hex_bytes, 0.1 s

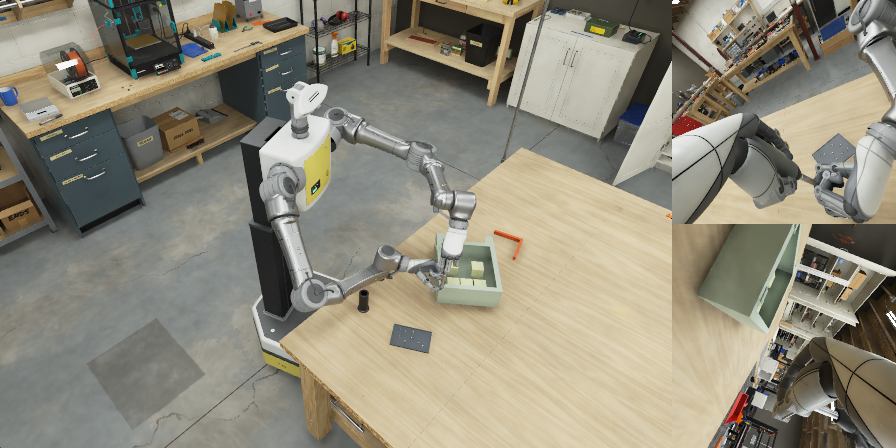R 369 1354 1119, 56 26 -78, 82 -5 57, 0, tips 19 44 122, 20 56 123, 7 48 69, -11 46 61. L 368 1233 1120, 6 100 4, 33 -6 94, 22, tips 15 -31 133, 26 -69 134, 6 -69 134, -11 -46 61. Base. Camera 1554, -1 68 74, 100 1 0

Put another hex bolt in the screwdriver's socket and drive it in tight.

8048007EF800800800FFF800800800800800800800800800800800800800800800800800800EEA800800800800800800800800800800800800800800800
